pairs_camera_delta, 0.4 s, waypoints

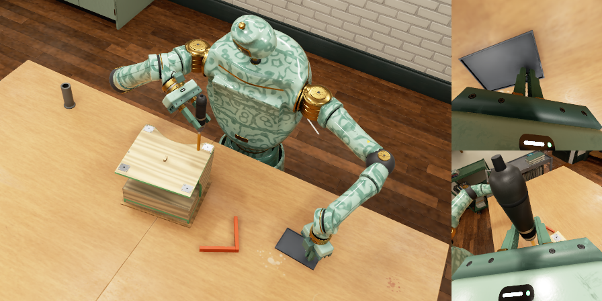R -72 -86 1449, 61 79 0, -67 52 -53, 31. L 281 351 1614, -11 66 74, 44 70 -56, 6. Camera 1442, 8 -66 -75

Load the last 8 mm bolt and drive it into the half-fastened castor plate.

R: position x=+0 y=-1 z=+0 rotation rx=-0.1 ry=+0.0 rz=+0.0 grip=-10 | L: position x=+6 y=-6 z=+11 rotation rx=+0.1 ry=+0.0 rz=+0.0 grip=-1
